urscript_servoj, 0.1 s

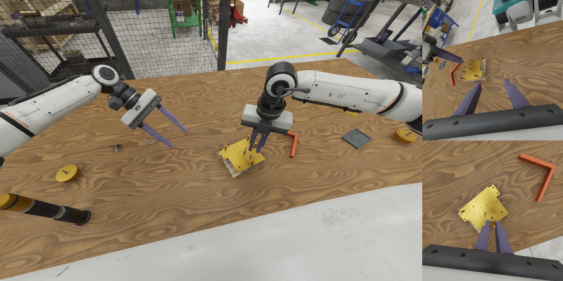R joints 75 54 -81 116 -97 92 92, 390 -229 114, -5 -1 -100, -51 -86 3, 16. L joints 75 28 -81 68 121 -82 50, 476 41 144, -36 -60 -71, -37 79 -48, 65. Torso joints 354. Base. Head -12 54. Camera 141 -15 554, 58 -12 -81, -21 -98 0
servoj([1.3118, 0.9478, -1.4169, 2.0291, -1.6890, 1.6143, 1.6119]) # right
rq_move(224) # right
servoj([1.3104, 0.4880, -1.4091, 1.1831, 2.1184, -1.4341, 0.8725]) # left
rq_move(126) # left
set_torso([0.354])
set_base([0.000, 0.000, 0.0000])
set_head([-0.2080, 0.9413])

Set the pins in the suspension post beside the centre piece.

servoj([1.3206, 0.9455, -1.4114, 2.0257, -1.6781, 1.6245, 1.6109]) # right
rq_move(225) # right
servoj([1.3206, 0.5089, -1.3819, 1.1814, 2.0494, -1.4804, 0.5961]) # left
set_base([0.000, 0.000, 0.0002])
